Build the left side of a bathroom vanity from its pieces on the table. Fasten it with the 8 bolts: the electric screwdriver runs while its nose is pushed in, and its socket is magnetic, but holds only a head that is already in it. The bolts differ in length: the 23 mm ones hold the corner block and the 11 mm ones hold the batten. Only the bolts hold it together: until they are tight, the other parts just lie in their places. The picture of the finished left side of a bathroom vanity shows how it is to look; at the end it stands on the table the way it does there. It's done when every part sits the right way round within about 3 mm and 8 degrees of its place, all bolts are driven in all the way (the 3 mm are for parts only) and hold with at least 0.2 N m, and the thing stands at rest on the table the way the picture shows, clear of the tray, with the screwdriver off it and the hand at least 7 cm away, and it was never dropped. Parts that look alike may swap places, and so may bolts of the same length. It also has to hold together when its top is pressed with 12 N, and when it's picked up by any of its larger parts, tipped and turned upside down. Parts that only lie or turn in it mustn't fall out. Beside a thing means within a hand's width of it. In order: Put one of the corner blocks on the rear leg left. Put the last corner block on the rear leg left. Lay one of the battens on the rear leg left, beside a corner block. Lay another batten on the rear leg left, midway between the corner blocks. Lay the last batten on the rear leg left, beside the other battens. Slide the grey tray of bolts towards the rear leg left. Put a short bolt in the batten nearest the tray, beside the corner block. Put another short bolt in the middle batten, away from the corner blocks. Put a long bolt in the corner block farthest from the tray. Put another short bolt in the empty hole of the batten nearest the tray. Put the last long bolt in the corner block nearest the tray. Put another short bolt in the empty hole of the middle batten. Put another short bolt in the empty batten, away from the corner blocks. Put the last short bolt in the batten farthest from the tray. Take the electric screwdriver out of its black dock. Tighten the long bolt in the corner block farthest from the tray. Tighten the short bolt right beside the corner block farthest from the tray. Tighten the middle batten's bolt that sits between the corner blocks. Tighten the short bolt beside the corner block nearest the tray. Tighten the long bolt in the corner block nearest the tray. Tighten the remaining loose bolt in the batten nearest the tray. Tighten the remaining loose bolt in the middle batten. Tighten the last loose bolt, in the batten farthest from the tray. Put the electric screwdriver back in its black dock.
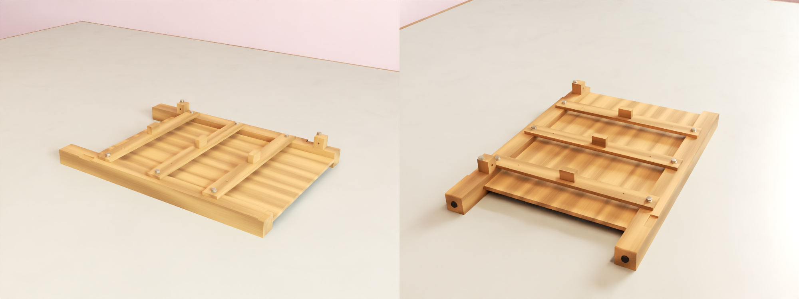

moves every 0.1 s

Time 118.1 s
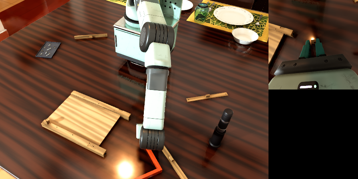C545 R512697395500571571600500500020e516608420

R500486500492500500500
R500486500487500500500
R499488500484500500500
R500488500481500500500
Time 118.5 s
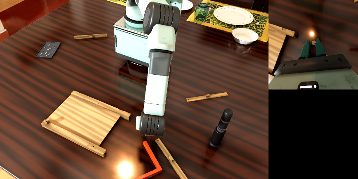C545 R511692395500582558600500500020e519590422

R500490501481500500505
R500494501482500500500
R500500502482500500500
R501506502482500500497
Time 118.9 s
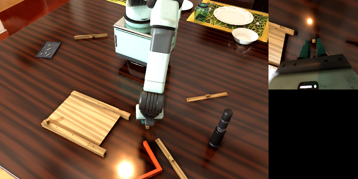C545 R511689396500593537600500500025e521572427

R500509501482500500500
R500509500483500500500
R499508500484500500500
R499508500487500500500
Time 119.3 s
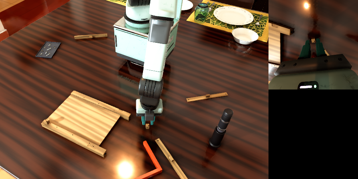C545 R511693396500600510600500500022e520564431

R500508500490500500500
R500507499494500500500
R500506500
R500505500
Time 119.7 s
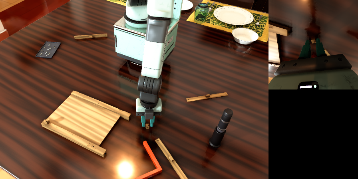C545 R511696396500600500600500500022e518564431

R501504500
hold
R500501500
hold
hold
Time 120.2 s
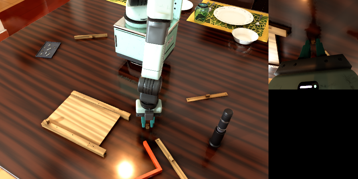C545 R511697396500600500600500500022e518565430

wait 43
R500501500
R500503500
R500506501
R500507501
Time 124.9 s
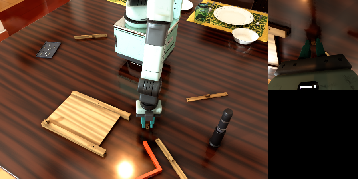C545 R511699397500600500600500500022e518566430

R500506500
R500505499
R500504500
R500503500
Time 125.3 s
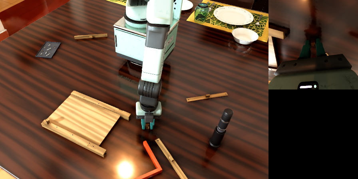C545 R512701396500600500600500500022e518568429

R500501500500500500486
hold
hold
hold
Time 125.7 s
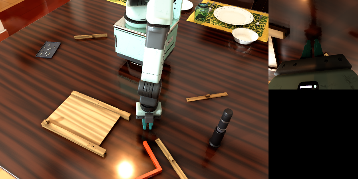C545 R512701396500600500600500500013e518568429

hold
hold
R500500500500500500495
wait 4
Re492499499
hold
hold
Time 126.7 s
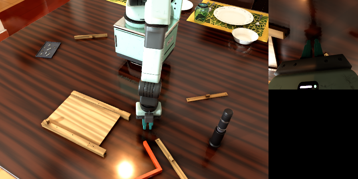C545 R512701396500600500600500500013e516568429

hold
hold
R500496500
R499490500
R493481497500501500500
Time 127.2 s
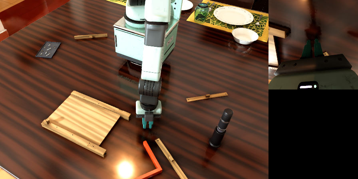C545 R511699396500600500600500500013e516566429

R484474492500503500500
R472475486500506500500
R461480481500509500500
R455487480500511500500
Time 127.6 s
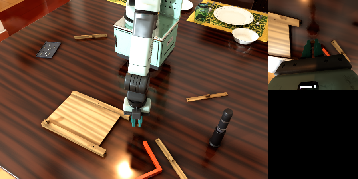C545 R498689390500600500599500490013e510561432

R454492479500511500500
R452496479500511501500
R452497479500511501500
R451498478500511500500
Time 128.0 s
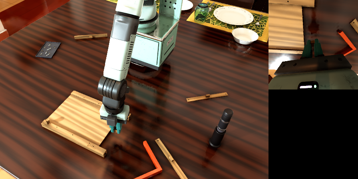C545 R478687381499600501597501474013e499565430

R453499479500511500500
R456503480499510500500
R461508482499508500500
R473512488500505500500
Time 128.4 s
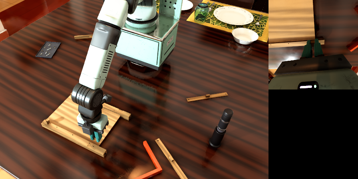C545 R461689373500600500592500462013e489574427

R484514492500503501500
R493513496
R497509498
R500505499
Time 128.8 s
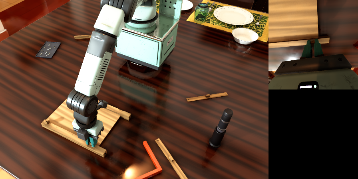C545 R458693372499600501592501460013e487580425

R501504499
hold
hold
hold
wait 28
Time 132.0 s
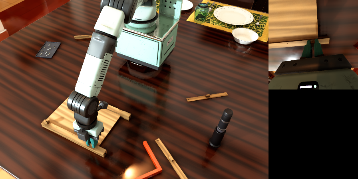C545 R458694372499600500592501460013e487581425

R500501500500500499500
R501502500500501499500
R501503500
R501503500
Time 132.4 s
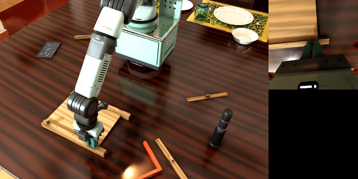C545 R458695372500600500591500459013e486581425

R500503500
R500502500
hold
R500501500
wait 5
Re494500501
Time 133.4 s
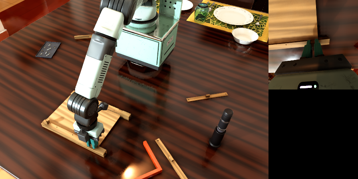C545 R458696372500600500591500459013e486582425

hold
hold
hold
hold
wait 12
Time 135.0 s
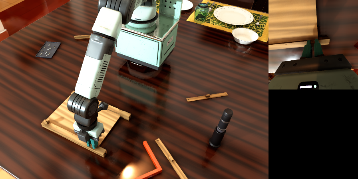C545 R458696372500600500591500459013e485582425

hold
hold
hold
hold
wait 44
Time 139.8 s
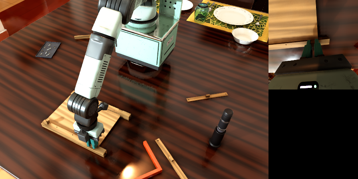C545 R458696372500600500591500459013e485582425

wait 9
R500501500500500500514
R500501500500500500507
hold
hold
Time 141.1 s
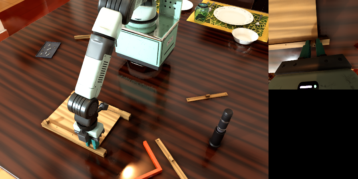C545 R458696372500600500591500459020e485582425

hold
R499495500
R500489500
R509481499500498500500
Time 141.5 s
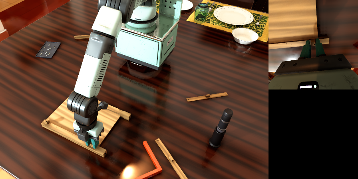C545 R458695372500600500591500459020e485580426

R522476496500495500500
R536478493500490500500
R546488492500485500500
R551497491500482500500
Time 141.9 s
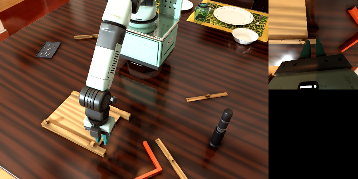C545 R471686369500600500596500472020e493573427

R552500491500480500500
R551502492500480500500
R553502491500480500500
R552502491500481500500
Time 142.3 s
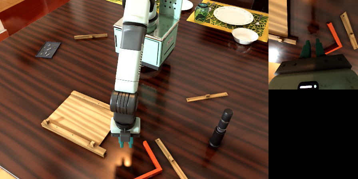C545 R493686366500600500600500501020e503573426

R551502491500481499500
R551503492500480499500
R551503492500481500500
R551507492500482500500
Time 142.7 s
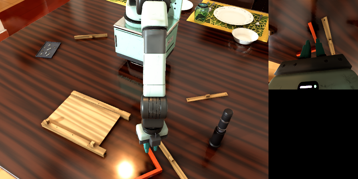C545 R512687362500600500597500526020e513577425

R549510493500483500500
R537515495500488500500
R525517496500493500500
R512516498
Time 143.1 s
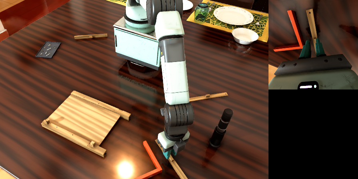C545 R531693360500600500589500546020e521585423

R506512499
R501508500
R500505500
hold
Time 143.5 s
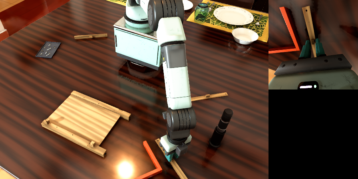C545 R532697359500600501589500546020e522588422

hold
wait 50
R499501500
R499503499
R499504499
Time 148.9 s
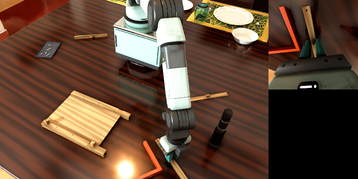C545 R532697359500600500589500546020e522589422

R500505499
R500506500
R500506500
R500504500
